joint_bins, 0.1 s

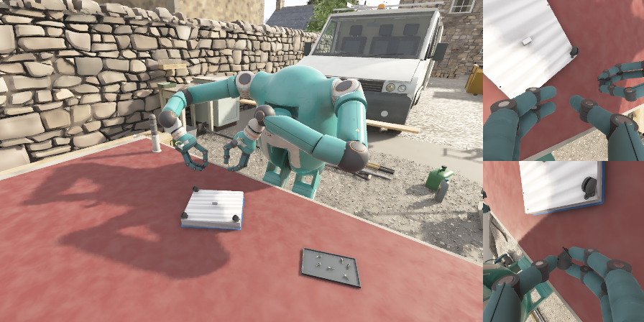R joints 59 71 -48 102 113 -75 94, 417 -197 857, -23 56 -80, 45 -67 -59, 11, tips 0 -16 145, 12 14 146, -12 10 145. L joints 74 39 -53 120 -118 77 -5, 417 -49 907, 20 -49 -85, -10 -87 48, 17, tips 0 17 143, 12 -17 145, -12 -18 145. Torso joints 446. Base. Camera 1048 486 1312, -72 -55 -43, -61 79 2

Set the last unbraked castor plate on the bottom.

131 126 126 123 132 128 151 0 128 128 128 128 128 128 128 128 128 128 120 124 124 118 120 123 50 128 128 128 128 128 128 128 128 128 128 128 128 128
